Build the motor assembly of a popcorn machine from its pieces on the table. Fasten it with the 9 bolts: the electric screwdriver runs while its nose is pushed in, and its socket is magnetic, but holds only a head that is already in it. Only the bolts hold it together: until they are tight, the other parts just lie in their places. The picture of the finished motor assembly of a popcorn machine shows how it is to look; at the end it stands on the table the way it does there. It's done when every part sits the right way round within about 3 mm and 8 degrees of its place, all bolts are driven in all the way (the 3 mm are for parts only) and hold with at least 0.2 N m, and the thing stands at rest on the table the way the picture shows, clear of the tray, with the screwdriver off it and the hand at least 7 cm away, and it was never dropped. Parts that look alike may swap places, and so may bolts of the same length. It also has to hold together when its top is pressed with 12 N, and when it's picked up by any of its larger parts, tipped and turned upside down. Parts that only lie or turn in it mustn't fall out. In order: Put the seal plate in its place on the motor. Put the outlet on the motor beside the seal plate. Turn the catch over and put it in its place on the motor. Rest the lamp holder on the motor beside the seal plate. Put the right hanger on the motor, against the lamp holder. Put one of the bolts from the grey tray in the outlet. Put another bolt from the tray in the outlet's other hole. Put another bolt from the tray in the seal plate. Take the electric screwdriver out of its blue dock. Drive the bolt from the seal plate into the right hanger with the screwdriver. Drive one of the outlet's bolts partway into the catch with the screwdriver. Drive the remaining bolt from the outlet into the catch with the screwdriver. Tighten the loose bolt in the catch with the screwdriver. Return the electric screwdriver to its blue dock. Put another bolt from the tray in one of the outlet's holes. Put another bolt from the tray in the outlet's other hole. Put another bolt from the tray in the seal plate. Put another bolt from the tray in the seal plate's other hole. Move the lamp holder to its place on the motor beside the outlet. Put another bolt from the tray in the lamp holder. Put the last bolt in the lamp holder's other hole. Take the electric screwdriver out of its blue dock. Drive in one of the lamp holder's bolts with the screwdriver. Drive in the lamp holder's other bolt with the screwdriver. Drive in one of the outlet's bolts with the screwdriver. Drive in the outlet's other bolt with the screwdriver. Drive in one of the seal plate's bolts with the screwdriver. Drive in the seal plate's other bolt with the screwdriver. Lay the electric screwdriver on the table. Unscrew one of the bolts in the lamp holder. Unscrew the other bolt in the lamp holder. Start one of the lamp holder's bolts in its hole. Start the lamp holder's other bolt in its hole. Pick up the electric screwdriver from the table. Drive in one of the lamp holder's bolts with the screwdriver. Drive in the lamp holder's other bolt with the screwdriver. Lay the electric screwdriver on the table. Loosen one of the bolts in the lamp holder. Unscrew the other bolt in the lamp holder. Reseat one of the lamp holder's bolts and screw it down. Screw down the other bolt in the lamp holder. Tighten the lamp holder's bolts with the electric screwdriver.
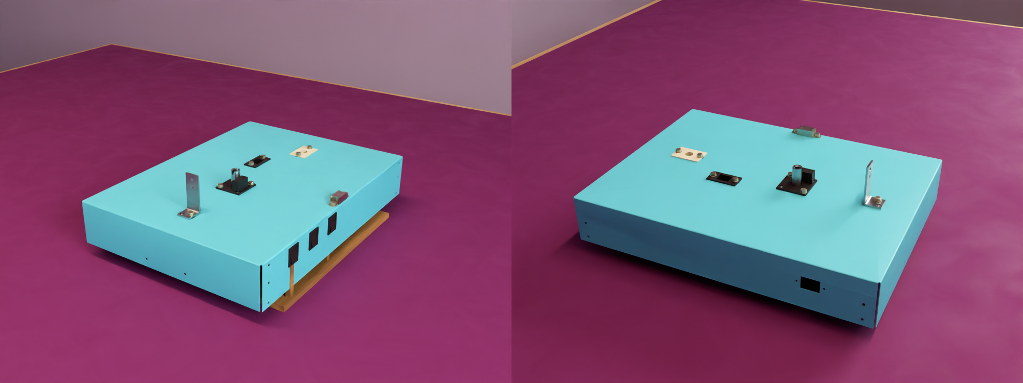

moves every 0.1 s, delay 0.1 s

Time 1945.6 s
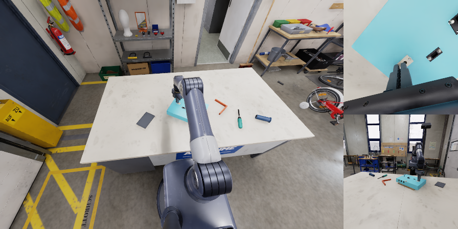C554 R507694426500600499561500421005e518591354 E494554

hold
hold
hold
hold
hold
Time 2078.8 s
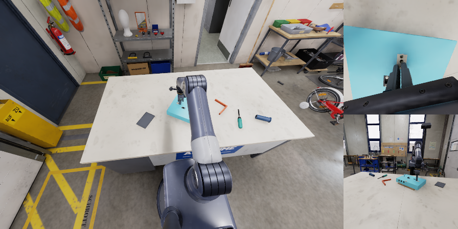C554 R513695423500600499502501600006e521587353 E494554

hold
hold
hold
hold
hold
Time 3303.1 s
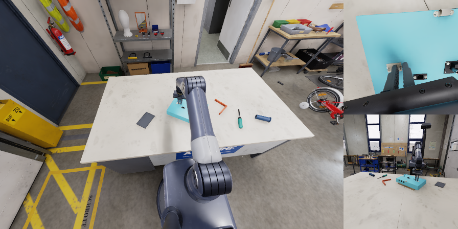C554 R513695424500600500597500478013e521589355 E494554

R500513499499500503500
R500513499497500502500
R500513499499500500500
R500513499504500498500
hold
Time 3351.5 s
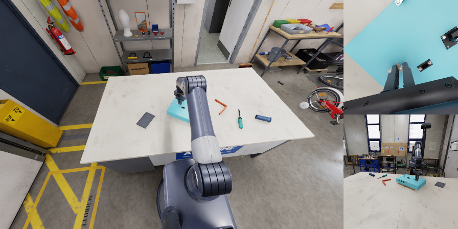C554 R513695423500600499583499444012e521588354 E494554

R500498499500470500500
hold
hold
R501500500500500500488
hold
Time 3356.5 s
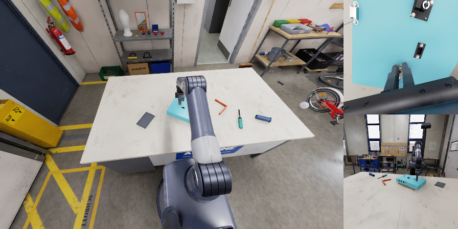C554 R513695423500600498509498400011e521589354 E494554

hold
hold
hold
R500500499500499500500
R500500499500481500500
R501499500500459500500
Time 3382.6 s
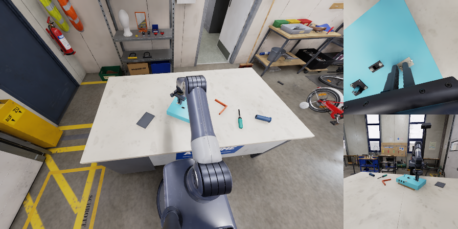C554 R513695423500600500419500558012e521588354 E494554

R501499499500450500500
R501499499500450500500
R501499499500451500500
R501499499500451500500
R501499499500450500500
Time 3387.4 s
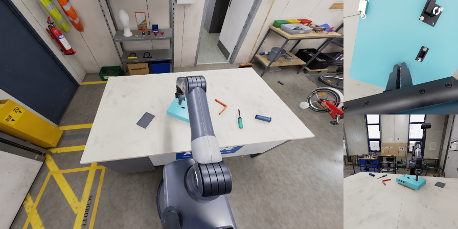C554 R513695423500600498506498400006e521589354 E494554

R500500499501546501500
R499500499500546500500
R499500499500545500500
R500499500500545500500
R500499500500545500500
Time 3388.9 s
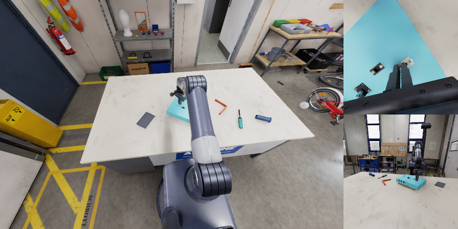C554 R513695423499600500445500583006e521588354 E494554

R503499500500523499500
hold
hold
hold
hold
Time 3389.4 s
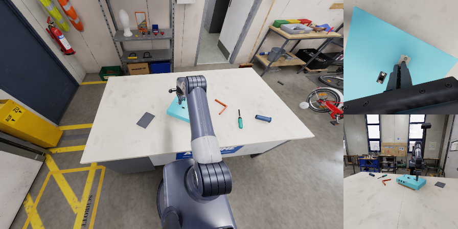C554 R513695423500600499471500596005e521588354 E494554

hold
hold
hold
R503499500501500500514
R503499500501500500507
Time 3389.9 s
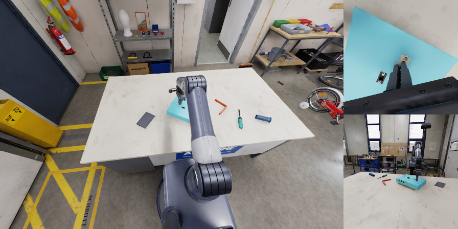C554 R513695423500600500471500596005e521588354 E494554

R501500499500498500500
R500499499500482500500
R500499499500462500500
R500499499500453500500
R500499499500451500500
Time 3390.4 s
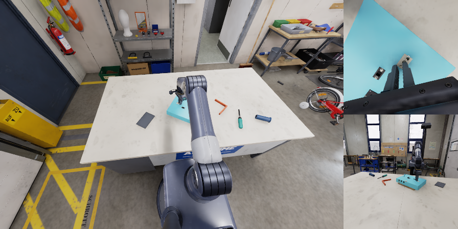C554 R513695423499600500438500579012e521588354 E494554

R500499499500450500500
R501500499500450500500
R500500499500450500500
R500500499501450500500
R500500499500451500500
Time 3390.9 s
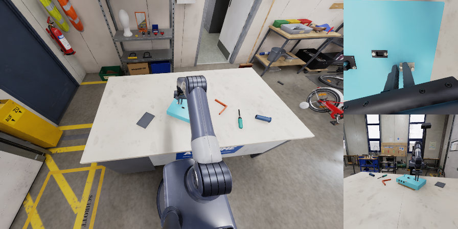C554 R513695423499600499400499495012e521588354 E494554

R500500499500450500500
R500500499500450500500
R499500499500450500500
R499500499500450500500
R499500500500450501500
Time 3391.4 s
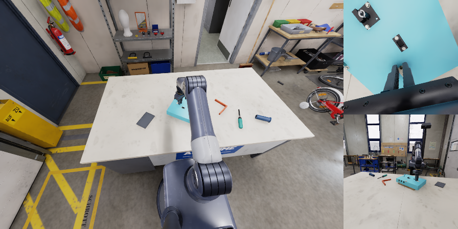C554 R513695423500600499438499421012e521588354 E494554

R500500500500451501500
R501500499500451500500
R501499499500451500500
R500499499500451500500
R501499499500450500500
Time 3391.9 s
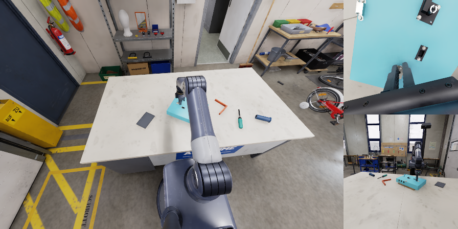C554 R513695423500600498537498407012e521589354 E494554

R500499499500450501500
R500499499500450501500
R500498499501451500500
R500498499501467500500
R501499499500488500500
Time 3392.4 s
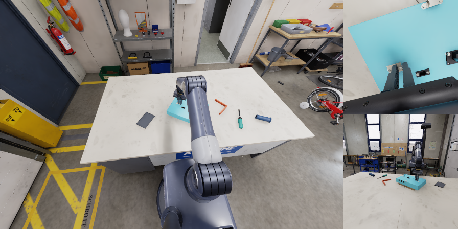C554 R513695423500600499594499467012e521588354 E494554

hold
hold
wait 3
R500499500500500500488
hold
R500499499
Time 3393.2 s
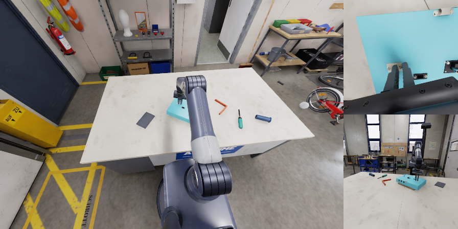C554 R513695423501600499597499477012e521588354 E494554

hold
hold
hold
hold
hold
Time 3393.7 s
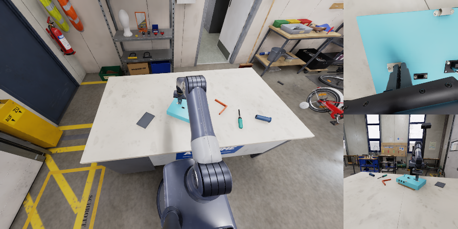C554 R513695423501600499597499477005e521588354 E494554

hold
hold
hold
hold
hold
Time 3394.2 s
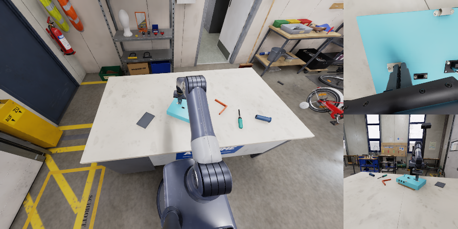C554 R513695423501600499597499477005e521588354 E494554

hold
hold
hold
R500500499500514500500
R500500499500533500500
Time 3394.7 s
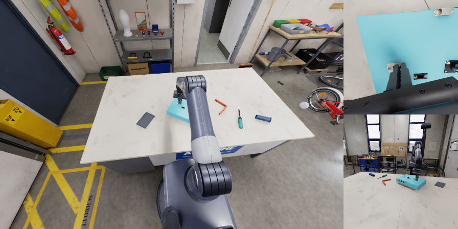C554 R513695423501600499597499477005e521588354 E494554

R500500499500543500500
R501500499500545500500
R501500499500545500500
R501500499500546500500
R501500499500546500500
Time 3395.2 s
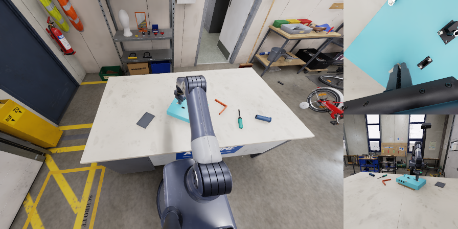C554 R513695423500600499548499412005e521588354 E494554

R500499499500546500500
R500499499500546500500
R500500499500546500500
R501500499500546500500
R501500499500546500500
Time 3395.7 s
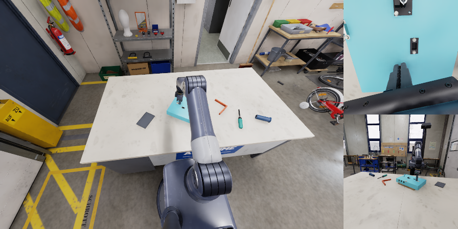C554 R513695423500600499463499407005e521588354 E494554

R501500499500546500500
R501500500500546500500
R501500499500546500500
R501500499500546500500
R501500498500546500500
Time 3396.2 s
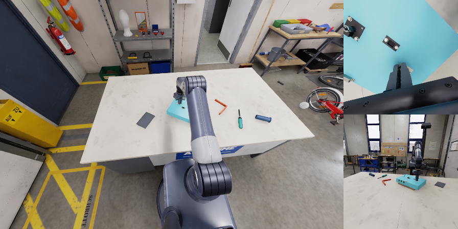C554 R513695423500600499405499469005e521588354 E494554

R501500498500545500500
R500500498500545500500
R500499498500546500500
R500499499500547501500
R500500499500546501500
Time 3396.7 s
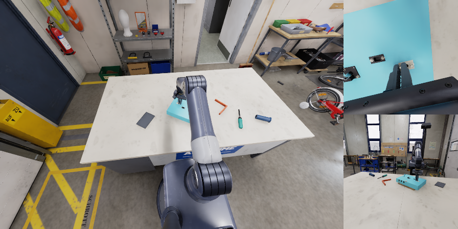C554 R513695423500600500410500545005e521588354 E494554

R500500500500546500500
R501499500500545500500
R500499500500531500500
R500499500501514500500
R500499499500499500500
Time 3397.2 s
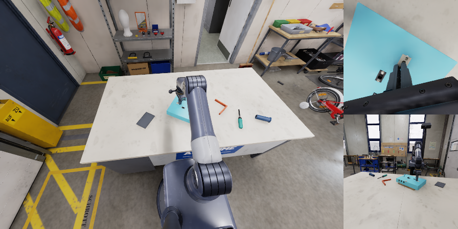C554 R513695423500600499468501595005e521588354 E494554

hold
hold
hold
hold
hold
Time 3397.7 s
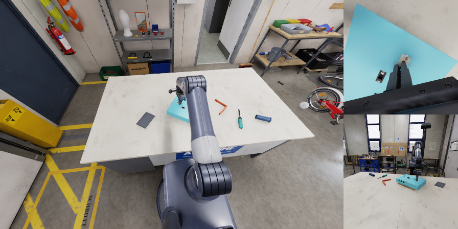C554 R513695423500600499467501595005e521588354 E494554

hold
hold
hold
hold
hold
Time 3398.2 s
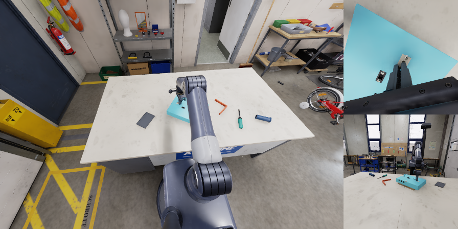C554 R513695423500600499467501594005e521588354 E494554

hold
hold
hold
hold
hold
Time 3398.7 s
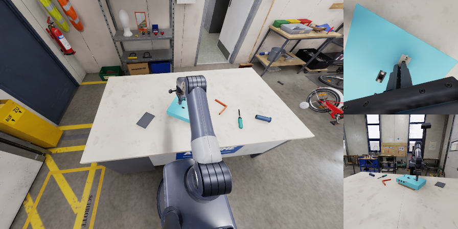C554 R513695423500600499467501594005e521588354 E494554

hold
hold
hold
hold
hold
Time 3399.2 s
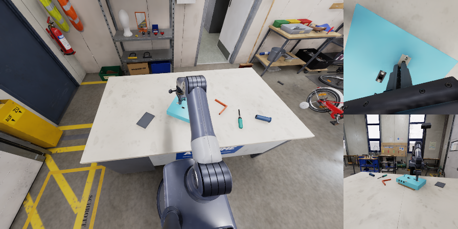C554 R513695423500600499467501594005e521588354 E494554

hold
hold
hold
hold
hold
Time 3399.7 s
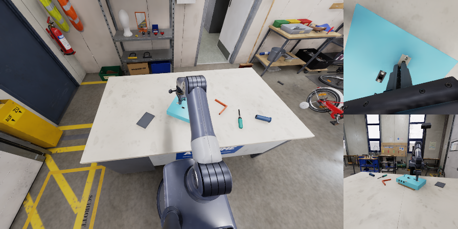C554 R513695423500600499467501594005e521588354 E494554

hold
hold
hold
hold
hold
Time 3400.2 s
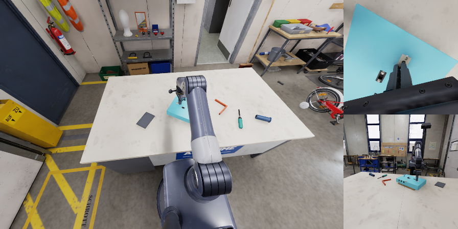C554 R513695423500600499467501594005e521588354 E494554

hold
hold
hold
hold
hold
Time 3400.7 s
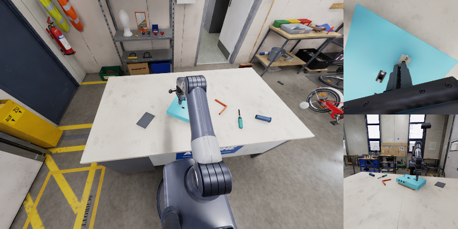C554 R513695423500600499467501594005e521588354 E494554

hold
hold
hold
hold
hold
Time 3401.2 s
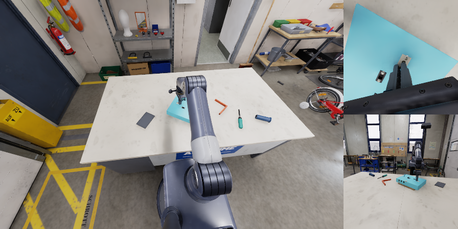C554 R513695423500600499467501594005e521588354 E494554

R501499499500500500514
R501499499500500500509
hold
hold
hold
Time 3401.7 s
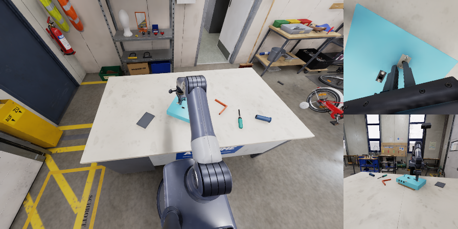C554 R513695423500600499467501594014e521588354 E494554

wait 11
R500499499500500500508
R500493499501498499500
R500486499503495497535
R499484499506489494500
R498487498508483492533
R497491498509481490500
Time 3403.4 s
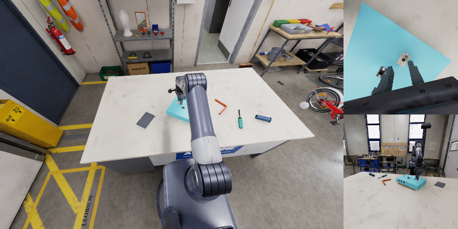C554 R513691423505600504459498591040e519583352 E494554

R497494498509480489500
R496496498509480490500
R496498499509481490500
R495501499509481490500
R495503498509481490500
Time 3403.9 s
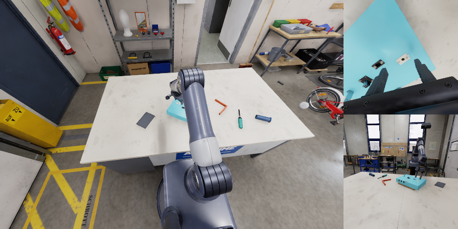C554 R511688422518595526428495569064e513574347 E494554

R496505498509482491500
R497508498508484492500
R498507498505490495500
hold
hold
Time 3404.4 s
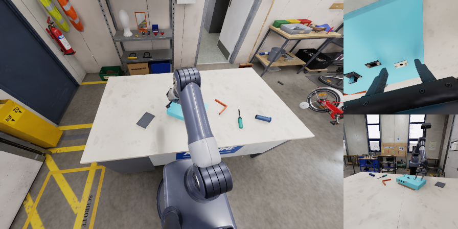C554 R509692422521587545410500543064e509574345 E494554

hold
hold
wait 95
R500499500500499499493
R500499501498490498500
R500498502496480496488
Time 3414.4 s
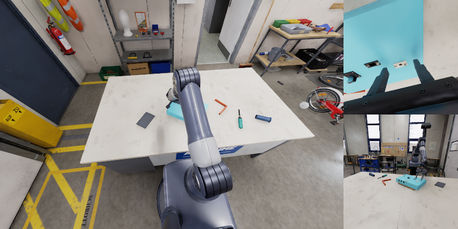C554 R508692422520587545407502538057e510573345 E494554

R500497502496477495500
R499497502497477495491
R499498501497478496500
R499499500497480496493
R499499500497480496500
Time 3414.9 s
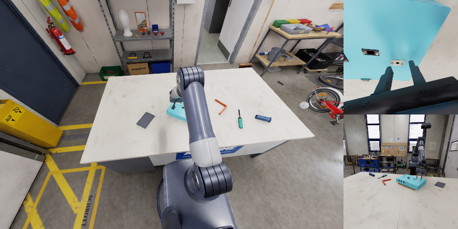C554 R508691423509589545401511500035e513572345 E494554

R499498501497481496495
R499498501497481496500
R499498500497481496495
R500498500497480495500
R500498500496480495496
